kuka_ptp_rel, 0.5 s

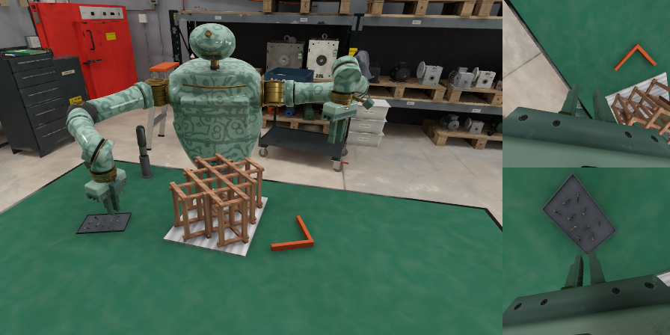R joints 97 44 -89 83 -129 110 -63, 575 -286 82, -7 -3 -100, -92 40 5, 13. L joints 124 76 -86 106 159 -144 124, 441 419 274, 0 0 -100, 56 -83 0, 26. Torso joints 220. Base. Camera 1320 127 628, -88 2 -47, 1 100 2

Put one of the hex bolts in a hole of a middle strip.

R: PTP_REL {A1 -0.13, A2 -2.35, A3 0.55, A4 -4.93, A5 -1.78, A6 3.96, A7 15.07}
